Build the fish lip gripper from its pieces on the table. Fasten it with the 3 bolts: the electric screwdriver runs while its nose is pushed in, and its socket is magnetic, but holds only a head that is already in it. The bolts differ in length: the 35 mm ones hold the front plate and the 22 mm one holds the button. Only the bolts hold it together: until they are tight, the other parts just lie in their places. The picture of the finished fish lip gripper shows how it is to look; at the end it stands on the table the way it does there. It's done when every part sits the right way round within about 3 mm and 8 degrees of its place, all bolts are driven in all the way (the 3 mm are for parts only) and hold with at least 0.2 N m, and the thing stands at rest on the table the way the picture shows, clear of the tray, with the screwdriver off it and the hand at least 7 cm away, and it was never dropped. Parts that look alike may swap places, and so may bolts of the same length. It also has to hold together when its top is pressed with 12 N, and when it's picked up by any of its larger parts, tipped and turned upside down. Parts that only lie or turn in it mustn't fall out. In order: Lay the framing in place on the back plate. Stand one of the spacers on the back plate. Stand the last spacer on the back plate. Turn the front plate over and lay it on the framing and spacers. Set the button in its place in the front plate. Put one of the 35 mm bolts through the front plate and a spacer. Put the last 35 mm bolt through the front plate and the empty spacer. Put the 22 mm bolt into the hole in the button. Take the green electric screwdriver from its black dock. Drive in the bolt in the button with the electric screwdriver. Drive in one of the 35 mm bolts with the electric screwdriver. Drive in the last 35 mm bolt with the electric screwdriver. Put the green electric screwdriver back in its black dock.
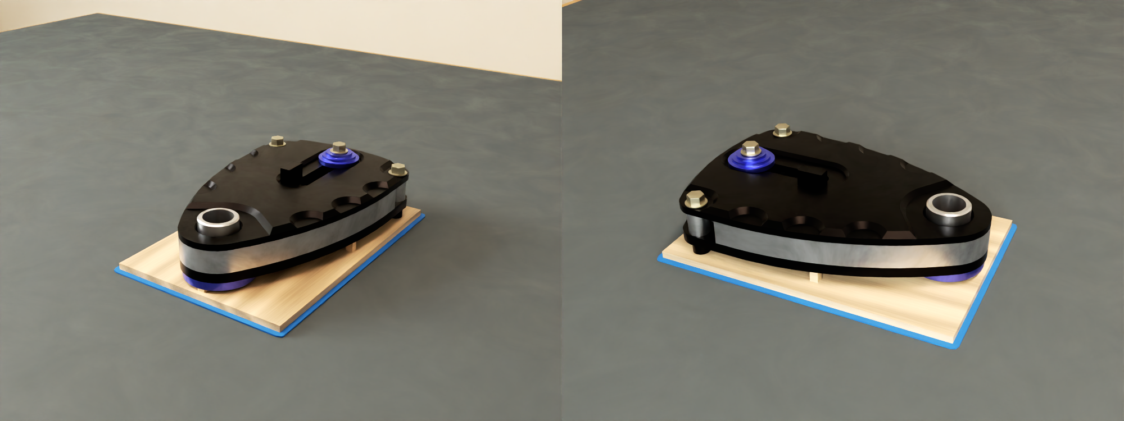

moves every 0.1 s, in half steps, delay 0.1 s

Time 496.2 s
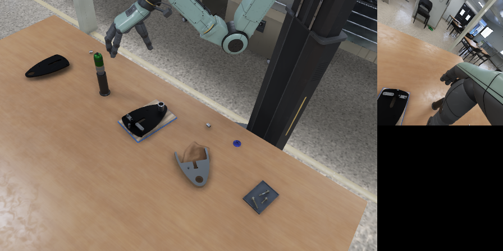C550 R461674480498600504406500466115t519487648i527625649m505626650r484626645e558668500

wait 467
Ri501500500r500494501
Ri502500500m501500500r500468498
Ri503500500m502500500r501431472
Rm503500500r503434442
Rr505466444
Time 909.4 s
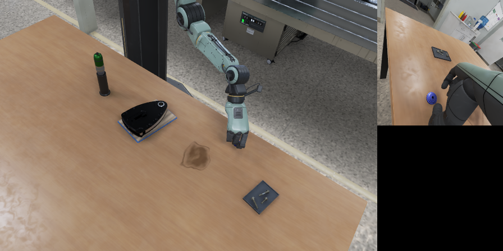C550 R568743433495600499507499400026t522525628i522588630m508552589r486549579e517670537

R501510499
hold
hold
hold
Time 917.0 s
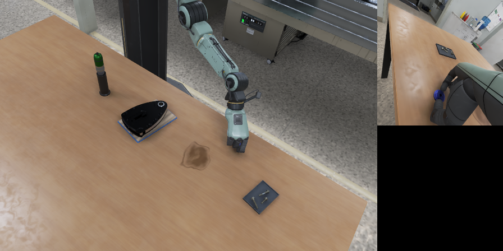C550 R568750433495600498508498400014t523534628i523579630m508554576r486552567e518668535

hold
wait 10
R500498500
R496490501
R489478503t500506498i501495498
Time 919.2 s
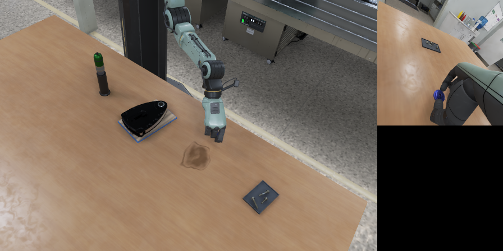C550 R541739437495600498509498400013t523534628i523579630m508554576r486552568e501682548

R415488511501498501500
R411488512
R409490513
R411490512
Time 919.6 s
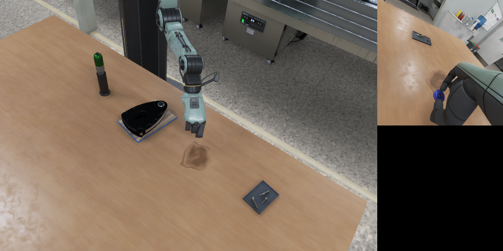C550 R521737439495600498510499401013t523534628i523579630m508554576r486552568e492686554

R415490511
R411492509501498501500
R408494512
R412494513
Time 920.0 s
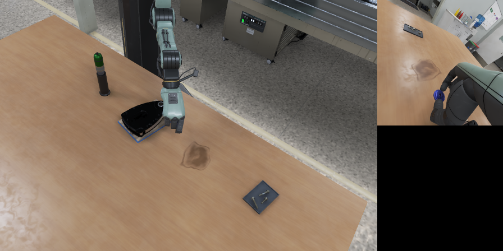C550 R502735442495600499511499401013t523534628i523579630m508554576r486552568e486688558

R415496513t500505499
R416496512
R415496511500498500500
R409498510t500506498
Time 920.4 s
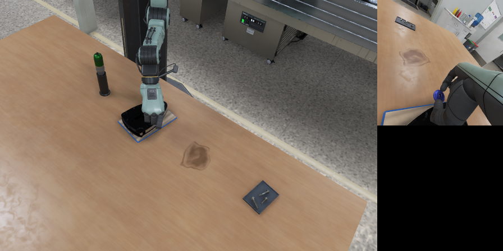C550 R483734444496600498512499401014t523534629i523579630m508554576r486552568e480689560

R411504512
R421506511501500501500
R435510508
R452514505
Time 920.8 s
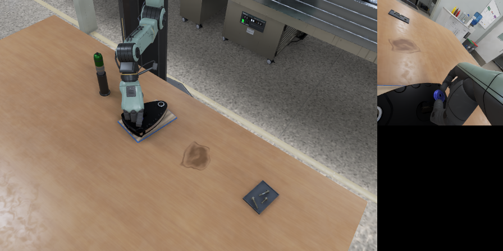C550 R465735447496600499512499401014t523534629i523579630m508554576r486552568e475689561

R470516504
R486512503
R496506501
hold
